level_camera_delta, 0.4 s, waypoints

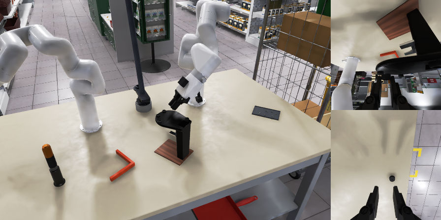R -808 762 816, 4 100 2, -93 5 -36, 30. L 28 614 978, -66 71 -25, 36 0 -93, 18. Camera 856, -1 55 83, 100 3 0

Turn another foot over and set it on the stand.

R486530498498500504500 L500500500499500501494
